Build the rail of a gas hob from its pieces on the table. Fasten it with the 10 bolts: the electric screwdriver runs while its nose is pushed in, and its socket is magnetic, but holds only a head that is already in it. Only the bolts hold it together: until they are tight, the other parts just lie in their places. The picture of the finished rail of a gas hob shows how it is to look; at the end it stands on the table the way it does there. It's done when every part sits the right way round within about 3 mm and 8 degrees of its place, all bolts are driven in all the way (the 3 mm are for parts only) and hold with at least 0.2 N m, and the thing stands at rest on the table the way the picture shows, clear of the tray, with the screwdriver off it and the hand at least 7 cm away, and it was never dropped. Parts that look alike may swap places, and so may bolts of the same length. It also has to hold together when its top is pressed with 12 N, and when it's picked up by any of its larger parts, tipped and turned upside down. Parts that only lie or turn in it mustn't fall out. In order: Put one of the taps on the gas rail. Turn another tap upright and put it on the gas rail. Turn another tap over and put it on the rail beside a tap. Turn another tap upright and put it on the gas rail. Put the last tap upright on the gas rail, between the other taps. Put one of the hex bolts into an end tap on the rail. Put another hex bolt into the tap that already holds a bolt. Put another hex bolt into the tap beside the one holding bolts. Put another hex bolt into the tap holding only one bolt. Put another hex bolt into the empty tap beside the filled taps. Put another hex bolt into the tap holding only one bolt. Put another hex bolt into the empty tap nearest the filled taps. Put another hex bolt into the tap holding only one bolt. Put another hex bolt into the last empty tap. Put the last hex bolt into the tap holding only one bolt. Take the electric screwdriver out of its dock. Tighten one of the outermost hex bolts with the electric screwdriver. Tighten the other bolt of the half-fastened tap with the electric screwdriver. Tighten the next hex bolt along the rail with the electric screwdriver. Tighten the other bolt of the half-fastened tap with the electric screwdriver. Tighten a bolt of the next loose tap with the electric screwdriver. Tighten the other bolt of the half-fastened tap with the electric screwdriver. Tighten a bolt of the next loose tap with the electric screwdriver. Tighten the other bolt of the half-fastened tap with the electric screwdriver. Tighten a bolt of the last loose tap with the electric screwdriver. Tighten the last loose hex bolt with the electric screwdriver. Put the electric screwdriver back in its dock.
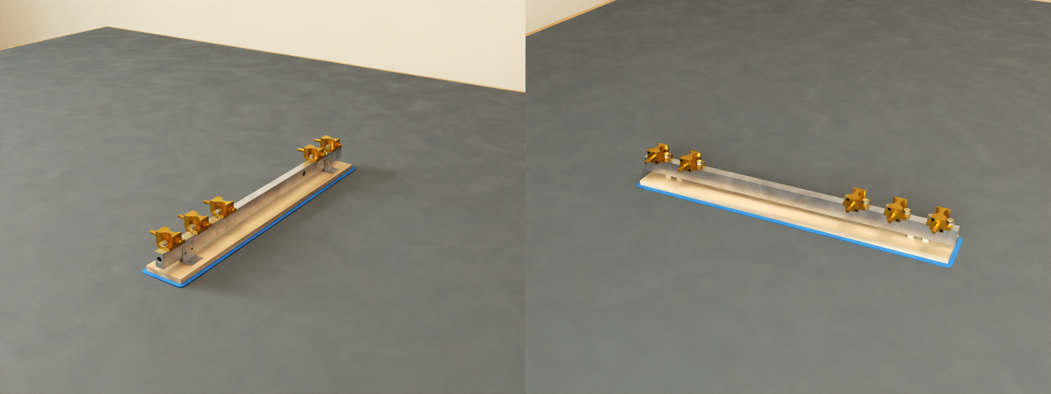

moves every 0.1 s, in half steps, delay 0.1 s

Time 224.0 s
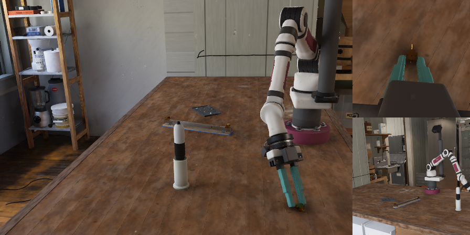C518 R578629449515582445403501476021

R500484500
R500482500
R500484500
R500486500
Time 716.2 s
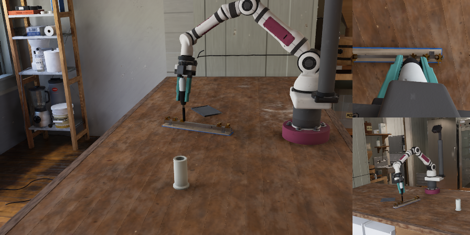C518 R508601609487597479416501554030

R500490500500504500500
R500494500501508502500
R500498500501510502500
R500498500502506499500
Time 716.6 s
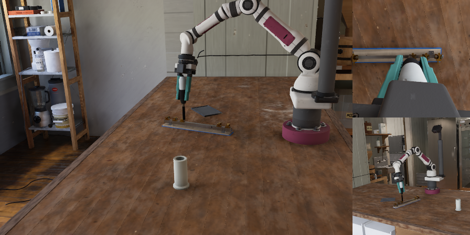C518 R507600609486597479417501556030

hold
hold
hold
hold
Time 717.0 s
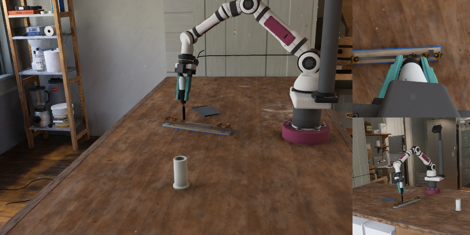C518 R507599609486597480419501559030

hold
hold
hold
hold
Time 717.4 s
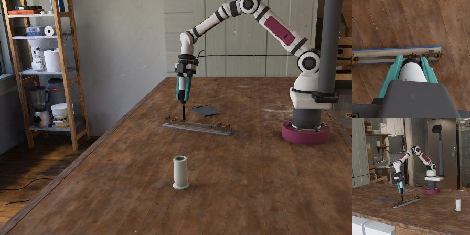C518 R507599609486597480419501559030

hold
hold
hold
hold
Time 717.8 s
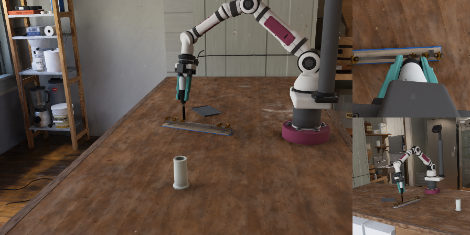C518 R507599609486597480419501559030

hold
hold
hold
hold
hold
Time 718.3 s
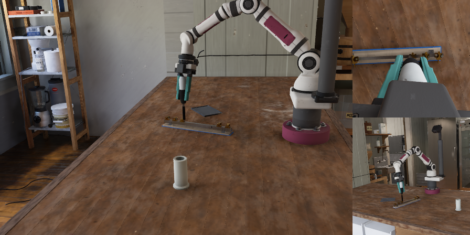C518 R507599609486597480419501559030

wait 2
R500498500
R500494500
R500492500
R500492500
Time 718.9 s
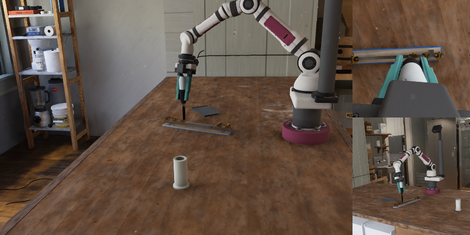C518 R507599609486597480419501559030

R497494502
R490494504
R485496507
R484500508
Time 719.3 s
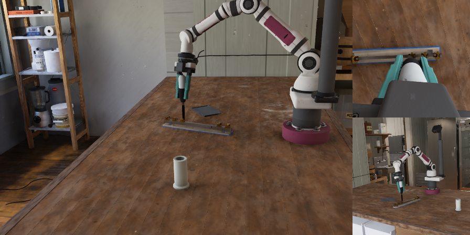C518 R507598609486597480419501559030

R485504507
hold
R498502501
R500504500
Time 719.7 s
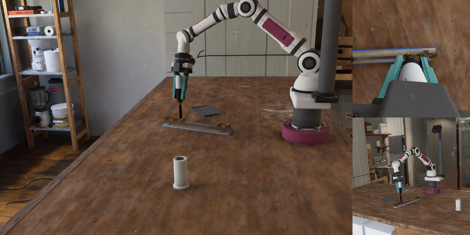C518 R504598610486597480419501559030

R500504500
R499502498
R500500500
R500500500
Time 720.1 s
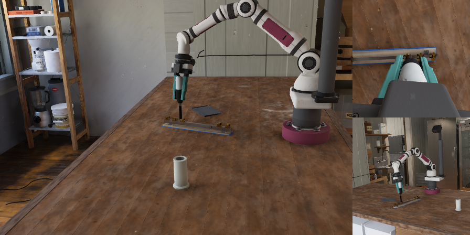C518 R504599610486597480419501559030

hold
hold
hold
hold
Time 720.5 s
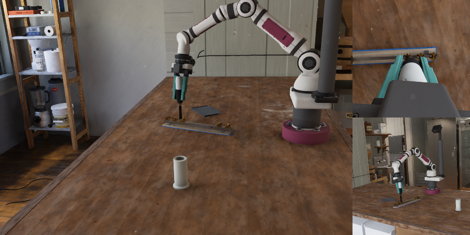C518 R504599610486597480419501559030

R499500503
hold
R499498503
hold
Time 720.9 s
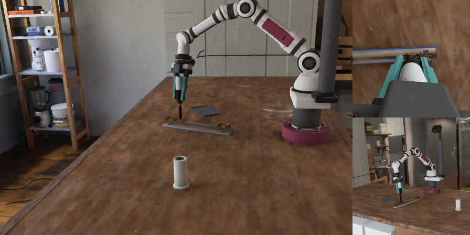C518 R504600610486597480419501559030

hold
hold
hold
R502500499
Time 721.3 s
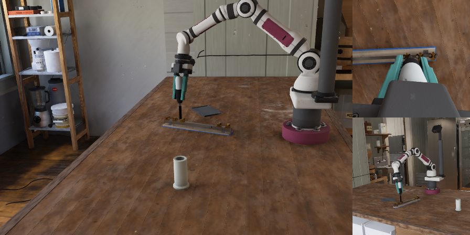C518 R504599611486597480419501559030

hold
hold
hold
hold
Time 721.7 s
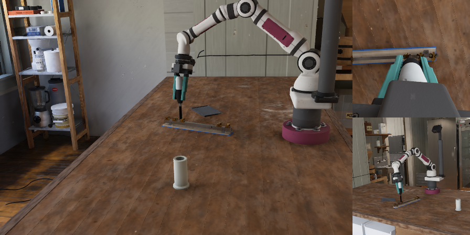C518 R504600610486597480419501559030

hold
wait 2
R500504500
R500506500
R502506499
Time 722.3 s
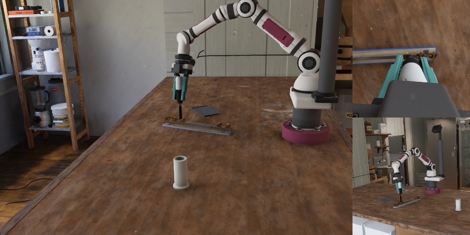C518 R504600610486597480419501559030

R500504500
R500506500
R500508500
R500508500
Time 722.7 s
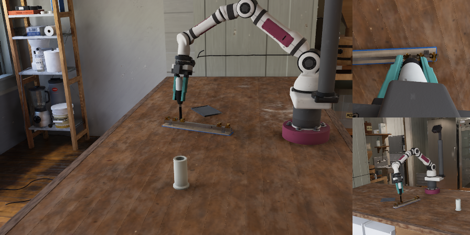C518 R504601610486597480419501559030

R500508500
R500508500
R500508500
R500508500
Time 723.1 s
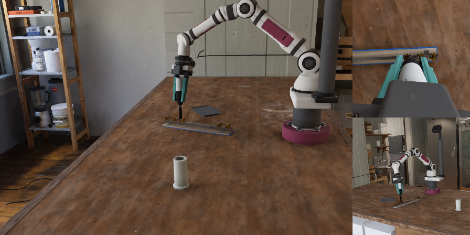C518 R504601610486597480419501559030

R500510500
hold
hold
R500508500
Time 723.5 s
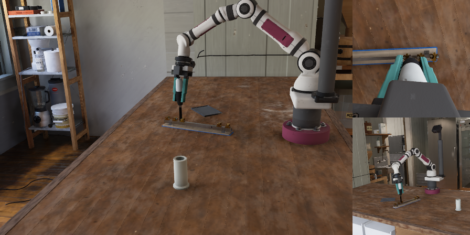C518 R504602610486597480419501559030

R500510500
hold
hold
hold
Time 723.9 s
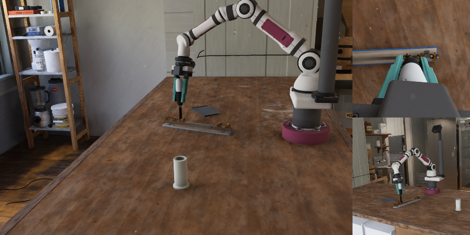C518 R504602610486597480419501559030

hold
hold
R502506499
R502504499
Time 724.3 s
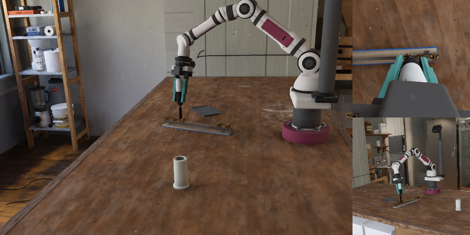C518 R504602610486597480419501559030

R502502499500498500500
R502502499500494500500
R502502499500492500500
R501502497500494500500
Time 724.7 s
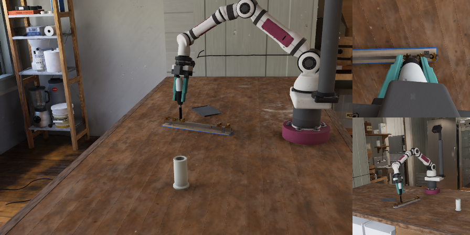C518 R504601610486597480417500556030

R499502498500496500500
hold
R500500500
R500498500
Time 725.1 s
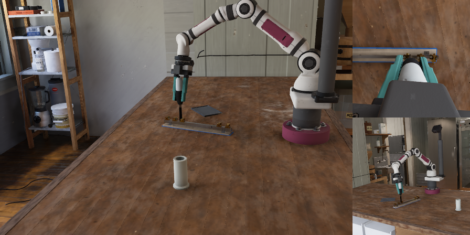C518 R504601610487597480416500554030

R500494500
R500490500
R500490500500506500500
R501494502500510500500
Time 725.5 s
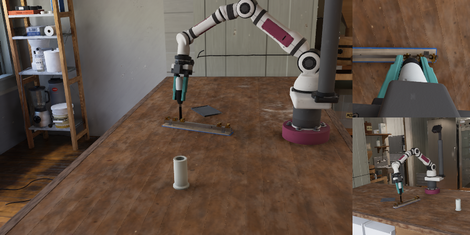C518 R504600610487597480416500555030

R501498502499508498500
hold
hold
R500498500500500500500
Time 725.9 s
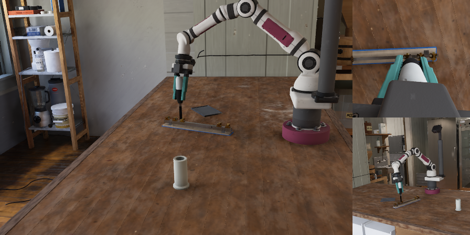C518 R504600610486597479419501558030

hold
hold
hold
hold
hold
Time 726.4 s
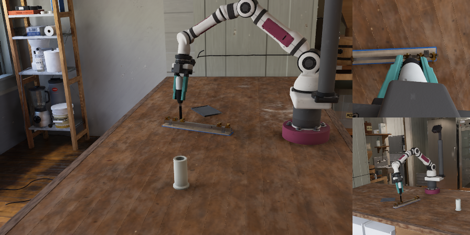C518 R504600610486597479419501559030

hold
hold
hold
hold
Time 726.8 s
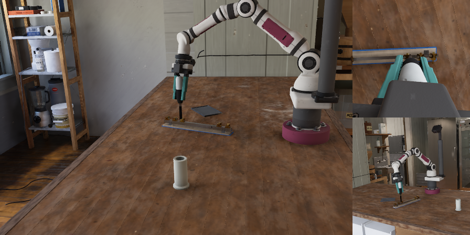C518 R504600610486597479419501558030

hold
hold
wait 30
R500494500
R502490499
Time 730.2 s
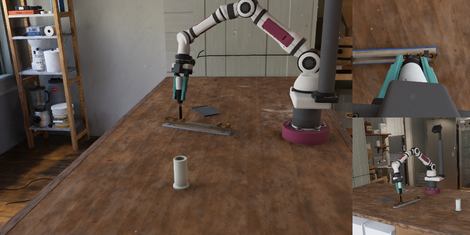C518 R504600610486597479419501558030

R502488499
R500490500
R495492503
R492494505
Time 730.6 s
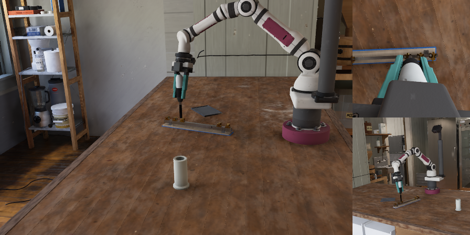C518 R504598610486597480419501559030

R485498510
R476500515
R473500517
R473500517
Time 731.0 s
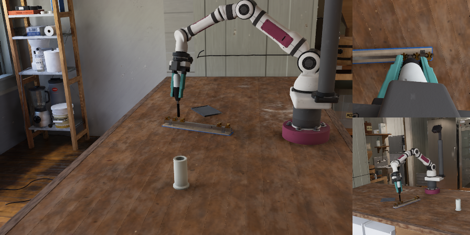C518 R501597612487597479419501558030

R478502514
R485502510
R492502505
R496504500
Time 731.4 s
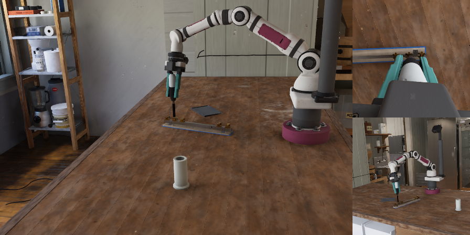C518 R497598615487597479419501558030

hold
R500502500
hold
hold
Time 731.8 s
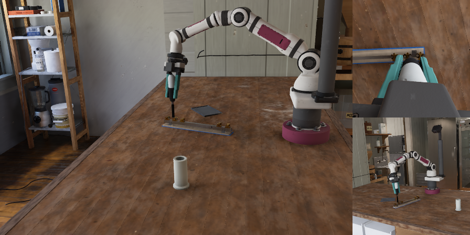C518 R496599615486597479419501558030

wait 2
R500500500
hold
R500500500
R500500500
R500502500
hold
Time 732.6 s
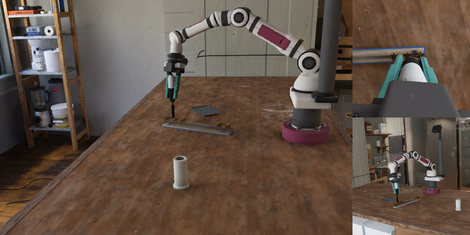C518 R496599615486597479419501558030

R500502500
R500502500
hold
R500504500
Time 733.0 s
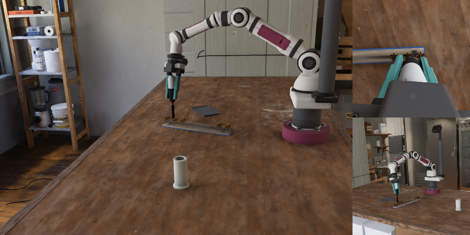C518 R496599615486597480419501558030

hold
R500502500
hold
hold
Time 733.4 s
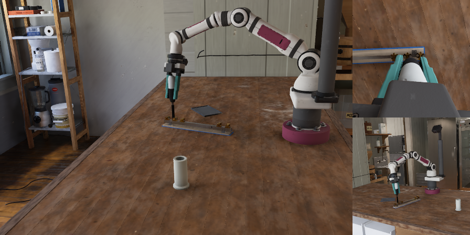C518 R496599615486597480419501558030

hold
hold
hold
R499502498
R500502496
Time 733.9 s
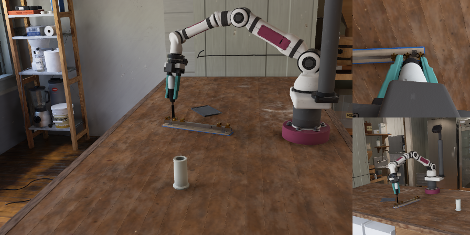C518 R496599615486597480419501558030

hold
hold
hold
hold
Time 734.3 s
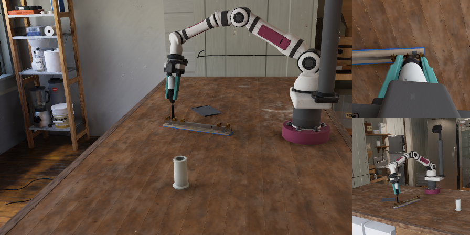C518 R496600615486597480419501558030

R500500500
hold
hold
hold
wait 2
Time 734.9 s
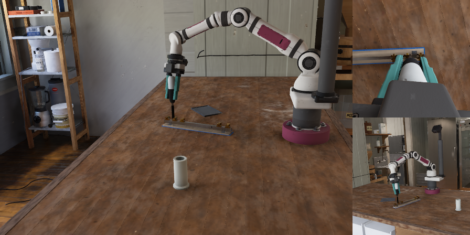C518 R496600615486597480419501558030

hold
R500504500
R500506500
R500510500
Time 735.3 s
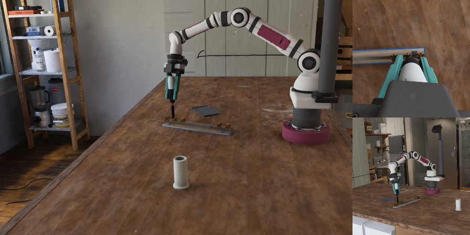C518 R496600615486597480419501558030

hold
R500508500
R500508500
R500510500
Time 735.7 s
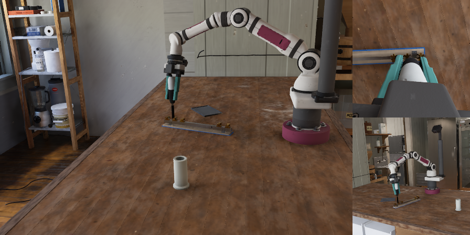C518 R496601615486597479419501558030

hold
hold
R500510500
hold
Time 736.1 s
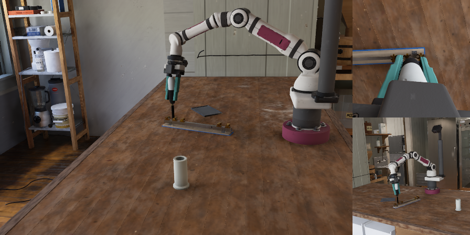C518 R496601615486597479419501558030

hold
hold
hold
R500510500
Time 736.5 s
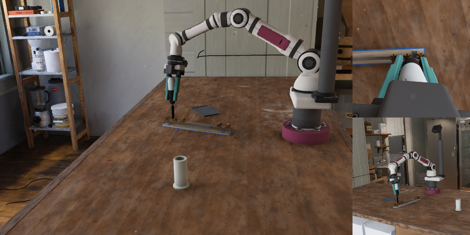C518 R496601615486597479419501558030

hold
hold
hold
hold
